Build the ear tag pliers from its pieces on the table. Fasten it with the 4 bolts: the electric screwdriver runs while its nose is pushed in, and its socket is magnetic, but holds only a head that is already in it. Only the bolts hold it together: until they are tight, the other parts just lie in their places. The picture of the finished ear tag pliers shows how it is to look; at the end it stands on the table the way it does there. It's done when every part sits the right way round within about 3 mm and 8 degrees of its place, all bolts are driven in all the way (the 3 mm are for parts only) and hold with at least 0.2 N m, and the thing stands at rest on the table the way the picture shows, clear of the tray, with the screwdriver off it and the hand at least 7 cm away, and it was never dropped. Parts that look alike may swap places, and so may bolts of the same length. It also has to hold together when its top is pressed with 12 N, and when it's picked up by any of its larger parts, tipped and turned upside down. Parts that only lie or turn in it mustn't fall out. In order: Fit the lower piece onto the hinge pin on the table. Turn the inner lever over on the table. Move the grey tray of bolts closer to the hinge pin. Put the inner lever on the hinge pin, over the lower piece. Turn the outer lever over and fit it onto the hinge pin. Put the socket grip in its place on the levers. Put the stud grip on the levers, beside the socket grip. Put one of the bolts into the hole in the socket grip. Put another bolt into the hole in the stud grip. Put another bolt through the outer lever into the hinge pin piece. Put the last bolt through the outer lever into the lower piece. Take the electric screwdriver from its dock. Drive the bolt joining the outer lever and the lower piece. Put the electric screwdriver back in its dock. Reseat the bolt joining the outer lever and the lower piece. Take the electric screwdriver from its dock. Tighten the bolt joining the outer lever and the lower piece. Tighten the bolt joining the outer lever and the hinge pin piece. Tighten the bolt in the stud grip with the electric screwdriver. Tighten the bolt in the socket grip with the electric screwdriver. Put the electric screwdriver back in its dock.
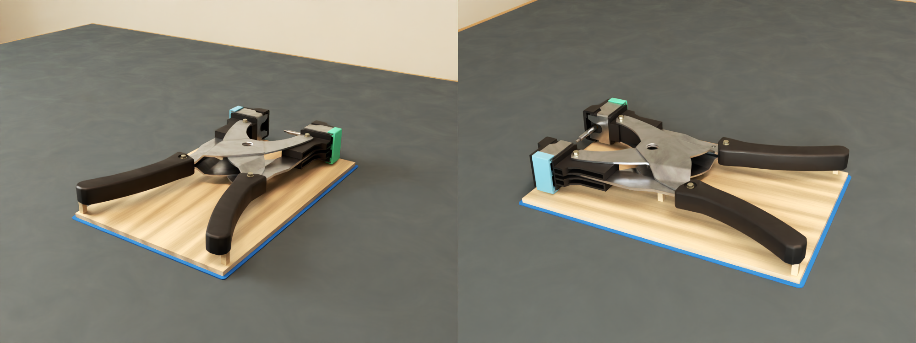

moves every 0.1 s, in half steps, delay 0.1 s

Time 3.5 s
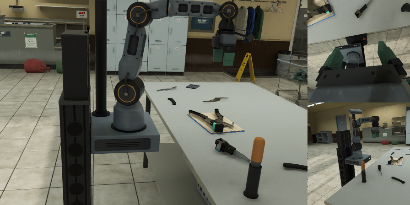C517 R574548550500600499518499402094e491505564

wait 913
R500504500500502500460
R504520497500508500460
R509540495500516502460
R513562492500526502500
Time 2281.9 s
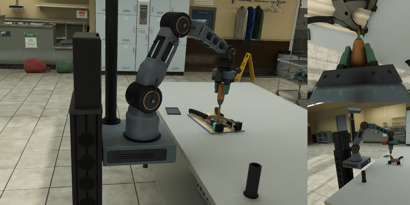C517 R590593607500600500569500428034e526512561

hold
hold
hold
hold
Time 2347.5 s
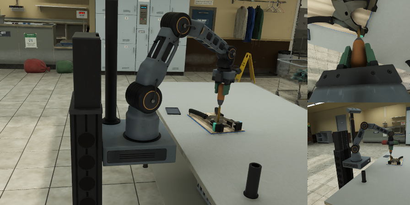C517 R591593607500600500569500428034e526512561

R500508500
hold
R500510500
hold
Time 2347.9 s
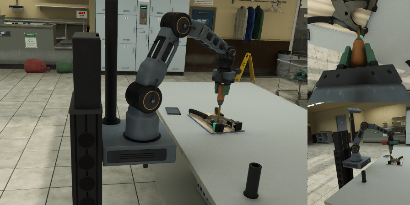C517 R591594607500600500569500428034e526512561

hold
hold
R500508500
R500510500
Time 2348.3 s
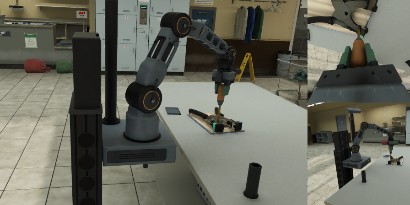C517 R591594607500600500570500428034e526513561

hold
hold
hold
hold
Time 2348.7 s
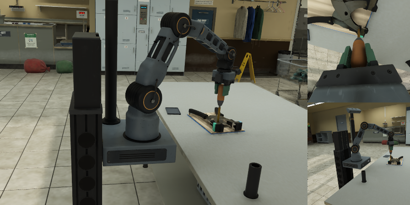C517 R591594607500600500570500428034e526513562

hold
R502508500
hold
hold
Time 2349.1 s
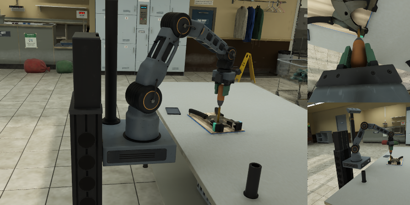C517 R591594607500600500570500428034e527513562

R500508500
hold
hold
hold
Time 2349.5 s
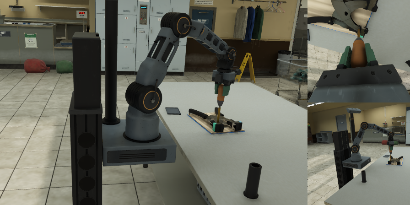C517 R591594607500600500570500428034e527513562

hold
hold
hold
hold
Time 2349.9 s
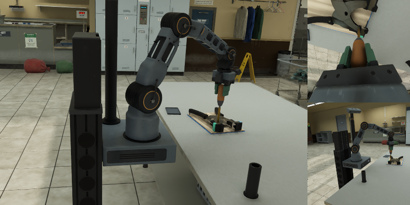C517 R591594607500600500570500428034e527513562

hold
hold
R500508500
hold
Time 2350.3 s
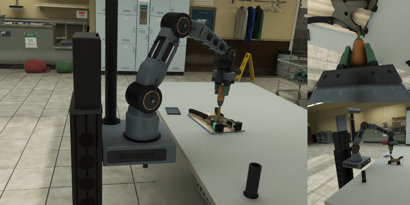C517 R591595607500600500570500428034e527513562

R500510500
hold
hold
hold
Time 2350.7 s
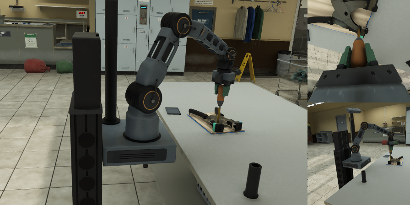C517 R591595607500600500570500428034e527513562

hold
R502510500
hold
hold
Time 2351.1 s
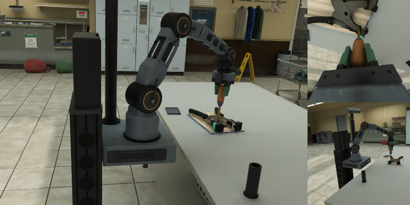C517 R591595607500600501570500428034e527513562

hold
R500510500
hold
hold
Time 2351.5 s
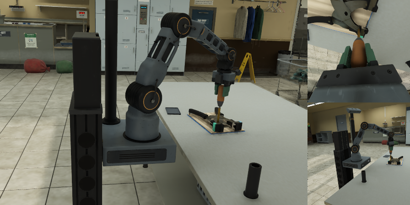C517 R591595607500600501570500428034e527513562

hold
hold
hold
hold
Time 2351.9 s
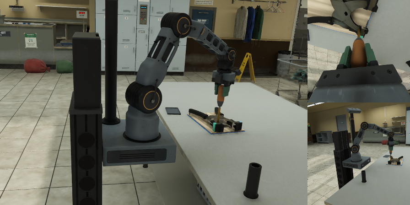C517 R591595607500600501570500428034e527513562

hold
hold
hold
hold
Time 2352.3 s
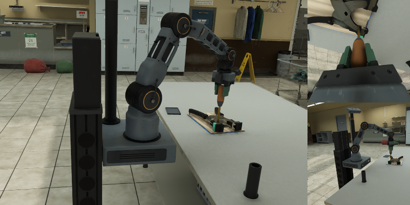C517 R591595607500600501570500428034e527513562

hold
hold
hold
hold
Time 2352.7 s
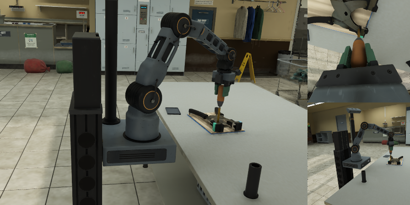C517 R591595607500600501570500428034e527513562

hold
hold
hold
hold
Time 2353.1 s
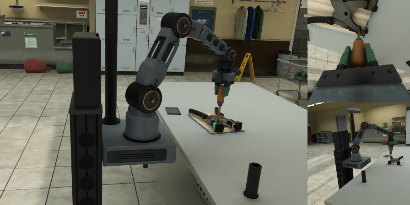C517 R591595607500600501570500428034e527513562

hold
hold
hold
hold
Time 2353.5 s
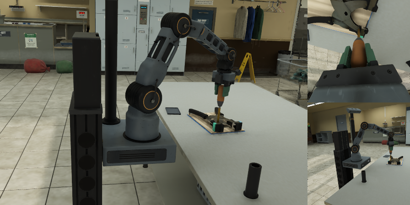C517 R591595607500600501570500428034e527513562

hold
hold
hold
hold
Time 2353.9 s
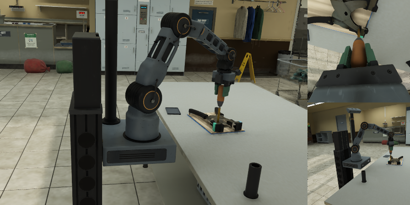C517 R591595607500600501570500428034e527513562

hold
hold
hold
hold
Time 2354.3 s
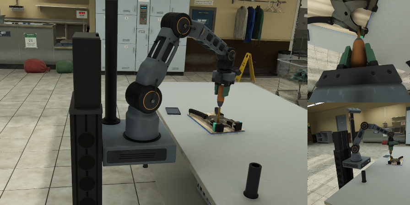C517 R591595607500600501570500428034e527513562

hold
hold
hold
hold
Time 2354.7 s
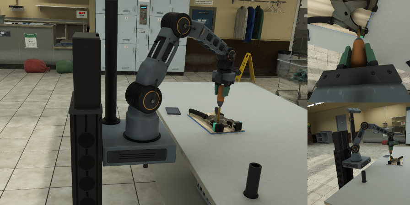C517 R591595607500600501570500428034e527513562

hold
hold
hold
hold
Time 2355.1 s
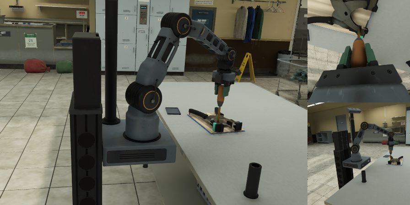C517 R591595607500600501570500428034e527513562

hold
hold
hold
hold
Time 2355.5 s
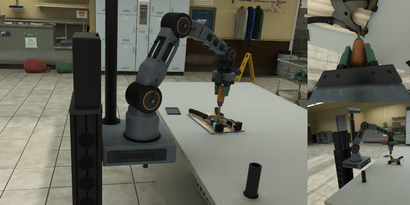C517 R591595607500600501570500428034e527513562

hold
hold
hold
hold
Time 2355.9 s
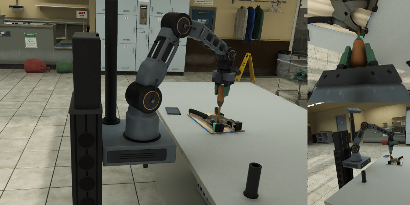C517 R591595607500600501570500428034e527513562

hold
hold
hold
hold
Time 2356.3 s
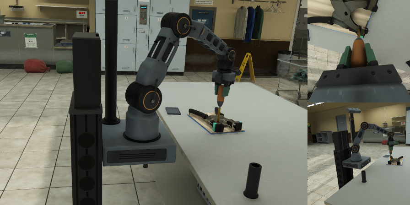C517 R591595607500600501570500428034e527513562

hold
hold
hold
hold
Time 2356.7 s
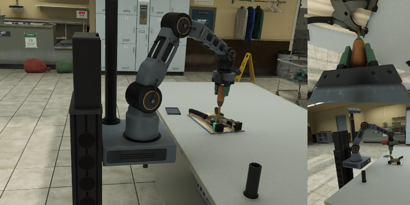C517 R591595607500600501570500428034e527513562

hold
hold
hold
hold
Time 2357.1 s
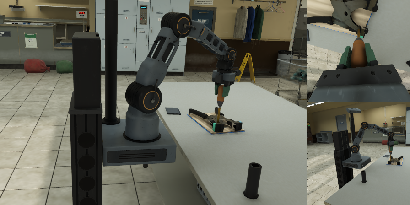C517 R591595607500600501570500428034e527513562

hold
hold
hold
hold
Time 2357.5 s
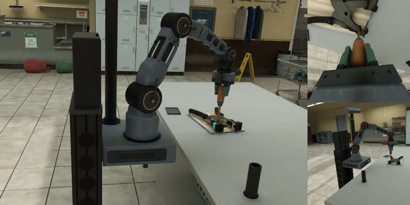C517 R591595607500600501570500428034e527513562

hold
R500504500
R500498500
R501486504
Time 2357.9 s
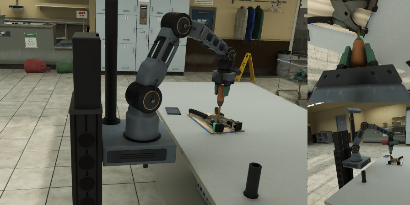C517 R591595607500600501570500428034e527513562

R499478510
R496468525
R490466540
R485472559
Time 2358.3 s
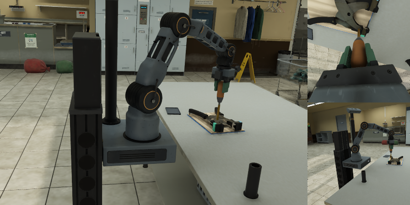C517 R590590610500600500569500428034e526512562

R481482574
R480492586
R481498590
R482508580
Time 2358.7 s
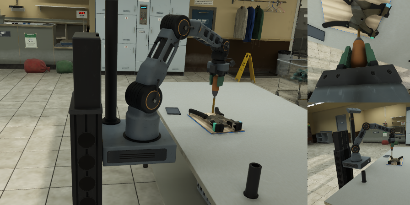C517 R586587623500600500569500428034e527515568

R483514561
R488518540
R494518525
R498512510
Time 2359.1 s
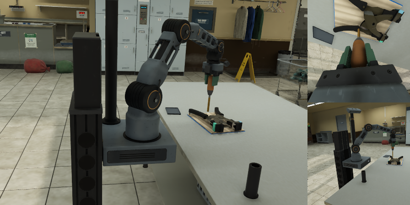C517 R583590638500600500569500428034e528519576

hold
hold
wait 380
R498498498
R495498497
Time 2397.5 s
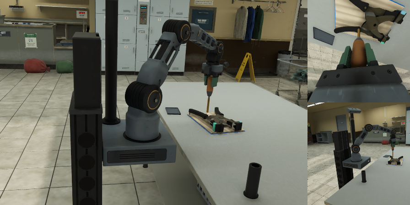C517 R583592638500600501569500428034e529520577

R493500495
R491502493
R491504493
hold
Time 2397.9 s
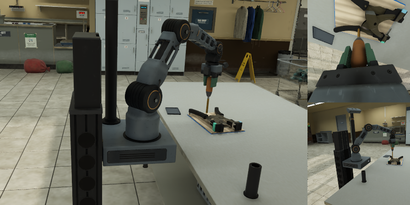C517 R582592638500600501569500428034e528519576

R498500498
hold
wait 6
R500500498
R500504498
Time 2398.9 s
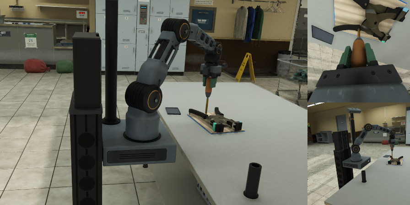C517 R581593637500600501569500428034e527519576

R500508500
R500510500
R500514500
hold
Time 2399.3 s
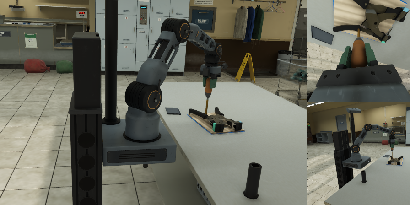C517 R581593637500600501569500428034e528519576

hold
hold
hold
R498510500
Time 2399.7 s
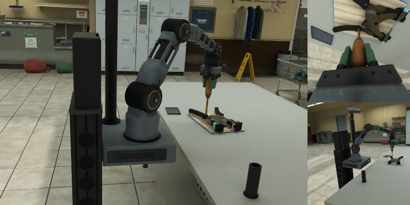C517 R581594637500600501569500428034e528519576

hold
R500508500
R500510500
hold
